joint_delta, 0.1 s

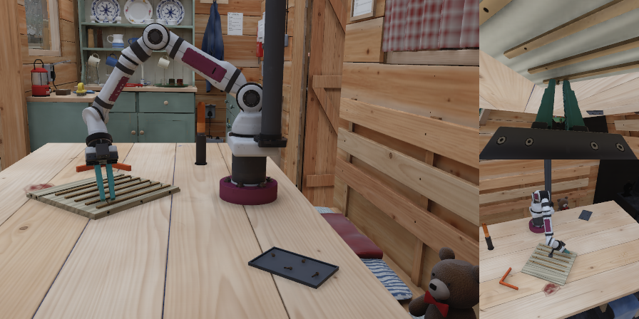R joints 6 53 94 22 70 -164, 385 98 799, -20 60 -78, -95 -31 1, 13. Camera 188 1221 1149, -13 -97 -22, -99 12 2

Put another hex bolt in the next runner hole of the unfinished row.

R493485512498499511503
